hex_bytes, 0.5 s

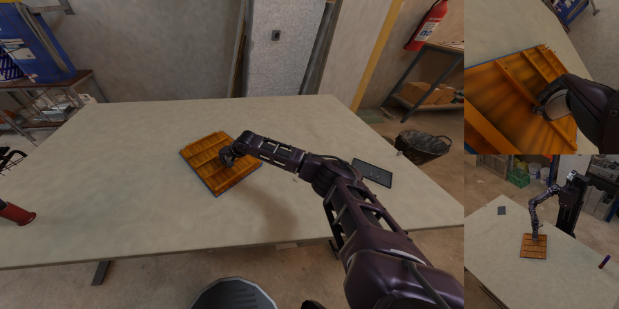R -25 520 452, 4 100 3, -74 1 67, 6, tips 13 30 104, 18 49 105, 3 48 105, -11 47 102, -23 48 92. Base. Head -5 45. Camera 545, 0 71 70, 100 0 0

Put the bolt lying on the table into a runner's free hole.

7F78036EF800800800B0E7FA7A58008008567FD7FF8627FF80085E80080485A801800800800800800
